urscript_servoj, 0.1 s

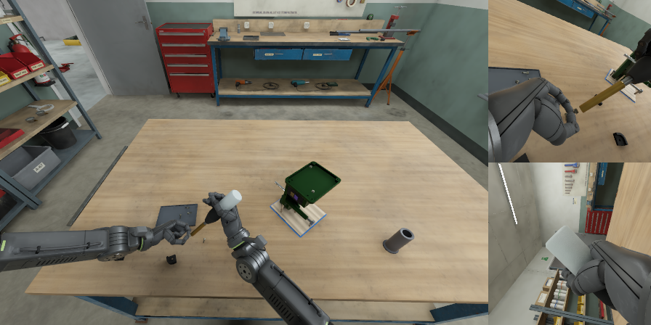R joints 2 7 -45 97 28 23 100, 439 93 246, 17 75 64, 98 -10 -15, 0, tips 14 45 98, 17 47 105, 4 35 100, -11 44 104, -24 55 93. L joints 74 65 -127 105 44 14 101, 407 174 80, -19 -86 -47, -96 7 27, 0, tips 15 -34 90, 16 -45 91, 5 -38 54, -9 -35 48, -18 -35 44. Torso joints 758. Base. Camera 136 2 672, 72 0 -69, 0 -100 0
servoj([0.0417, 0.1286, -0.7883, 1.6948, 0.4970, 0.4018, 1.7393]) # right
rq_move(255) # right
set_thumb([0.014, 0.045, 0.098]) # right
set_index([0.017, 0.047, 0.105]) # right
set_middle([0.004, 0.035, 0.100]) # right
set_ring([-0.011, 0.044, 0.104]) # right
set_little([-0.024, 0.055, 0.093]) # right
servoj([1.2958, 1.1340, -2.2207, 1.8368, 0.7619, 0.2460, 1.7681]) # left
rq_move(255) # left
set_thumb([0.015, -0.034, 0.090]) # left
set_index([0.016, -0.045, 0.091]) # left
set_middle([0.005, -0.038, 0.054]) # left
set_ring([-0.009, -0.035, 0.048]) # left
set_little([-0.018, -0.035, 0.044]) # left
set_torso([0.758])
set_base([0.000, 0.000, 0.0000])

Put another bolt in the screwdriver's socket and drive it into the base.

servoj([0.0406, 0.1267, -0.7875, 1.6980, 0.4966, 0.3942, 1.7355]) # right
set_thumb([0.022, 0.072, 0.077]) # right
set_index([0.016, 0.017, 0.087]) # right
set_little([-0.024, 0.054, 0.092]) # right
servoj([1.3033, 1.1367, -2.2273, 1.8383, 0.7576, 0.2483, 1.7732]) # left
set_thumb([0.016, -0.037, 0.088]) # left
set_index([0.016, -0.043, 0.090]) # left
set_little([-0.017, -0.035, 0.044]) # left
set_base([0.000, 0.000, -0.0001])
